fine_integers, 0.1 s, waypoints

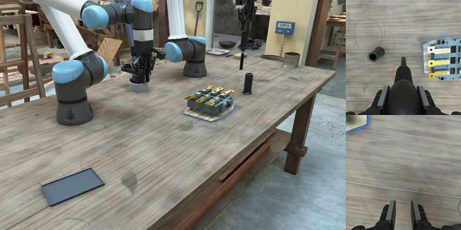R 262 -201 171, 1 0 -100, 15 -99 0, 20. L 468 225 350, 1 -1 -100, 0 -100 1, 35. Camera 1072 -979 520, -59 69 -42, 76 65 1
26160,-20109,17108,-31308,-2374,-163,1980,46844,22461,35032,31357,6,162,3479

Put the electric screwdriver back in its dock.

26149,-20061,17127,-31324,-2361,-233,1980,46373,29711,34411,31528,14,59,0
